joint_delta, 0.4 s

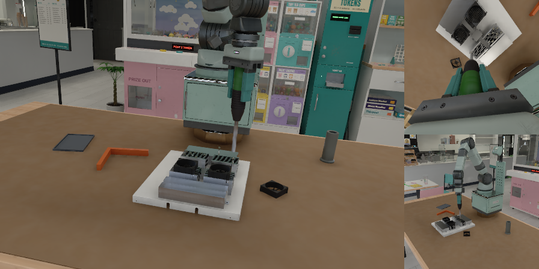R joints 14 25 39 121 -24 41 -102, 376 92 253, 0 0 -100, -62 -78 0, 37. Camera 1210 152 428, -93 -17 -33, -20 98 7

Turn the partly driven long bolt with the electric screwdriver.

R400476377498580486910463
